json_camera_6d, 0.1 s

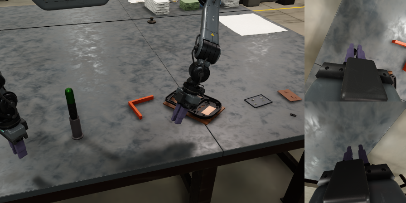R -454 171 932, 0 83 56, 79 35 -51, 22. L 97 72 1084, -38 88 29, -56 -47 69, 12. Base. Camera 758, 0 -83 -56
{"right": {"position": [-0.454, 0.171, 0.932], "rotation": [0.617, -0.441, 0.652, 0.787, 0.350, -0.508], "gripper": 0.022}, "left": {"position": [0.097, 0.072, 1.084], "rotation": [-0.741, -0.098, -0.665, -0.556, -0.466, 0.688], "gripper": 0.012}, "base": [0.000, 0.000, 0.000]}

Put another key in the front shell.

{"right": {"position": [-0.453, 0.171, 0.932], "rotation": [0.617, -0.440, 0.652, 0.787, 0.351, -0.508], "gripper": 0.022}, "left": {"position": [0.098, 0.071, 1.084], "rotation": [-0.740, -0.099, -0.665, -0.555, -0.467, 0.688], "gripper": 0.009}, "base": [0.009, 0.007, 0.102]}
